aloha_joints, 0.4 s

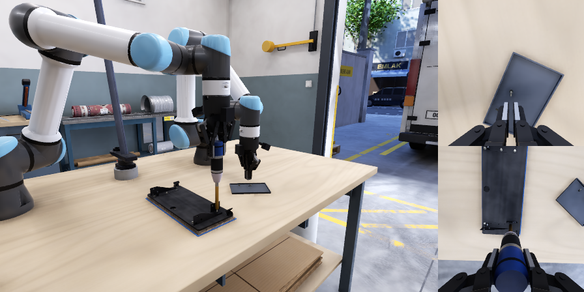R joints 33 26 78 103 89 30, 547 54 216, -1 1 -100, -4 100 1, 35. L joints -3 2 135 136 90 -108, 449 308 60, -1 0 -100, 96 -26 -1, 6. Camera 1067 -408 379, -72 66 -22, 67 74 0
[-0.055, 0.038, 2.352, 2.382, 1.573, -1.893, 0.07, 0.568, 0.448, 1.353, 1.800, 1.552, 0.528, 0.41]

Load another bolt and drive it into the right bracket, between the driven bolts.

[-0.056, 0.066, 2.372, 2.436, 1.568, -1.955, 0.09, 0.567, 0.448, 1.352, 1.798, 1.552, 0.528, 0.30]
